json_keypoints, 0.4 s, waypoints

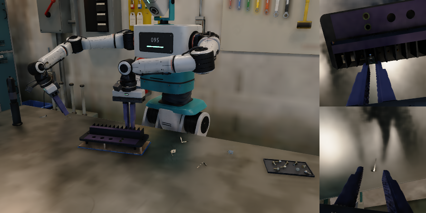R 426 -384 48, -39 16 -91, -36 -93 0, 40. L 428 69 62, -1 0 -100, 33 -94 0, 13. Base. Camera 1260 807 495, -78 -55 -29, -57 82 0
{"right": {"points": [472.4, -402.4, 157.2, 436.6, -355.8, 48.3, 414.7, -411.7, 48.1]}, "left": {"points": [428.8, 68.5, 182.4, 433.4, 53.4, 62.3, 422.5, 84.1, 62.5]}, "base": [0.0, 0.0, 0.000]}

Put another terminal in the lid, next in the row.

{"right": {"points": [472.4, -402.4, 157.1, 436.5, -355.8, 48.3, 414.7, -411.7, 48.1]}, "left": {"points": [429.6, 69.0, 179.7, 436.7, 46.9, 59.6, 420.8, 91.8, 59.8]}, "base": [-0.2, 0.0, 0.000]}
